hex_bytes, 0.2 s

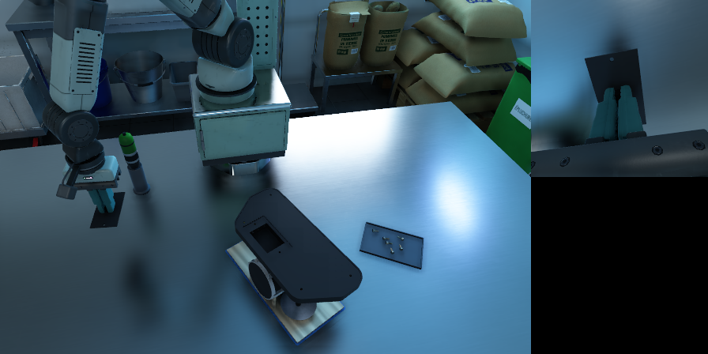R -347 612 541, 0 100 0, -99 0 -10, 7. Camera 1517, 1 69 72, 100 -2 0

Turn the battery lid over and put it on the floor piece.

9236A66B07F580676CFF9
